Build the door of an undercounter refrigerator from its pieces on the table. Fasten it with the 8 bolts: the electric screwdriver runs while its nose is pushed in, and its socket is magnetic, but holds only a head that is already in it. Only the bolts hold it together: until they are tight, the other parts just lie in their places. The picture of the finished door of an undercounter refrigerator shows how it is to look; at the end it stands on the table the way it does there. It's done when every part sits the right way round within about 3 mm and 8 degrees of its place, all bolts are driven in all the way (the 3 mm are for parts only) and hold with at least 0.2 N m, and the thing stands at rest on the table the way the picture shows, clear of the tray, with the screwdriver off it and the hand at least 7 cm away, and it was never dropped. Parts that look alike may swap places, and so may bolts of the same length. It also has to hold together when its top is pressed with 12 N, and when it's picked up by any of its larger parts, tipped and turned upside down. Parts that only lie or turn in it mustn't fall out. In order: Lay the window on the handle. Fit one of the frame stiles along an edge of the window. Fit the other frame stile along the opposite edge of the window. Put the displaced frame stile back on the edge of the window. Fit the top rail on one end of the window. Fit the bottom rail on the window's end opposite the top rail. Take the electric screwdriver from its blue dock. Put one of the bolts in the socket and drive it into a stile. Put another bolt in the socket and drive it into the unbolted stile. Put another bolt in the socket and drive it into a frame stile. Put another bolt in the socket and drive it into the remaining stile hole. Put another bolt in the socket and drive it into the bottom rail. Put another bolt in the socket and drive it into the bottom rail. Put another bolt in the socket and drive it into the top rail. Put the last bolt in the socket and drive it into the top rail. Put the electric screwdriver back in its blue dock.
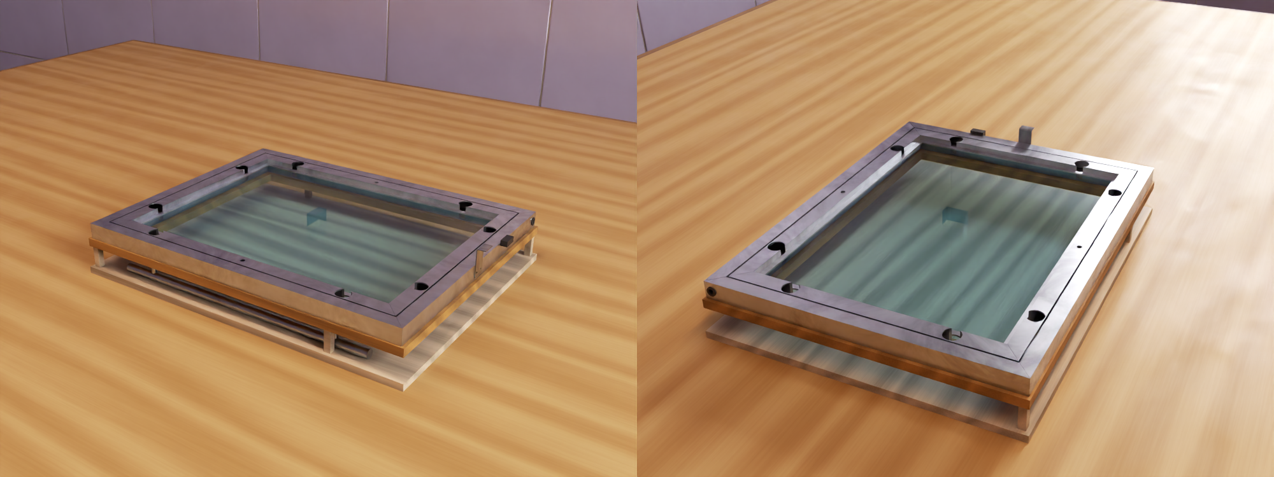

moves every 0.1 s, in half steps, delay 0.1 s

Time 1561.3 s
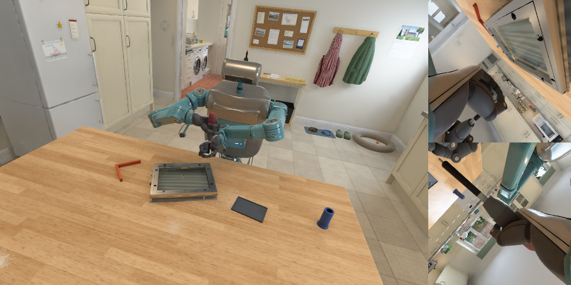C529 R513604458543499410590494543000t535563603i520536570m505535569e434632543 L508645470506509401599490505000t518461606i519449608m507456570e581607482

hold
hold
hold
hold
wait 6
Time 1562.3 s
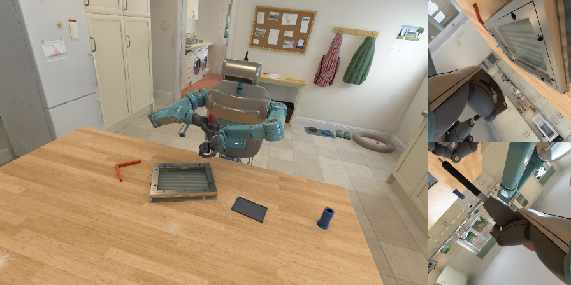C529 R513604458543499410590494543000t535563603i520536570m505535569e434632543 L508645470506509401599490505000t518461606i519449608m507456570e581607482

hold
hold
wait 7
Ri501511486
Rm500509489
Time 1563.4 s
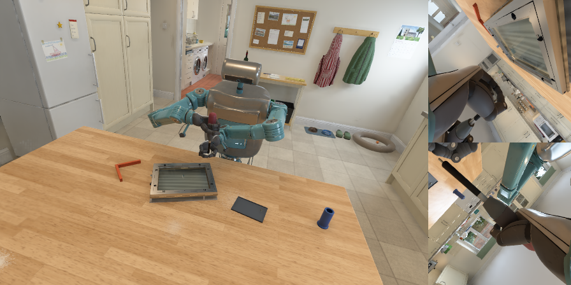C529 R513604458543499410590494543000t535563603i519536570m505535569e434632543 L508645470506509401599490505000t518461606i519449608m507456570e581607482

hold
R500496500 L506500498501498502500i500500499
R500488500 L516500492501496504500t500502500i499496500m500500502
R501476497 L532498482503490508500t500505501i499492501m500501503e521498493
R505464492i502511486 L550498473505486513500t500506500i499491500m500501504
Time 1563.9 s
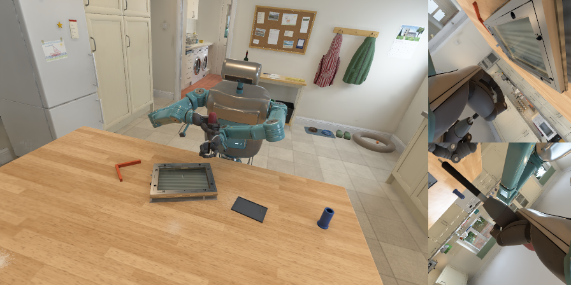C529 R513602458543499410590494543000t535563603i519536570m505535569e434631542 L511645469508510401599492507000t517461606i519447607m507456571e584607481

R510460481500498500500 L566496466507480519500i499494500m499500502
R517466470500496500500 L582496456508476523500m499500502e567508484
R521492463501496502500 L589498453509474524500
R522526460501494502500 L593498456509474524500
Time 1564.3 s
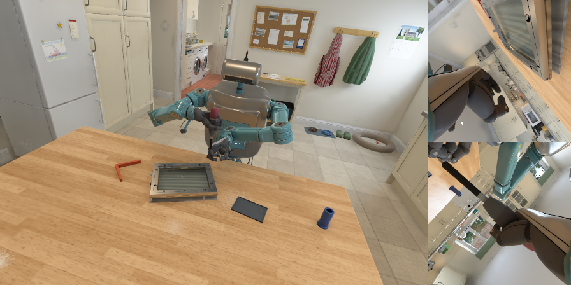C529 R516595453544498410589494544000t535563603i520536570m505535569e438627536 L526645461521517404597506522003t517466606i518440607m506457574e597609478

R518556466m501509490 L588506455511474524500e577512496
R510576475 L582518451511474524500
R507588483500498500500 L575532448509472524500
R507594485 L570542445509472524500e558530507
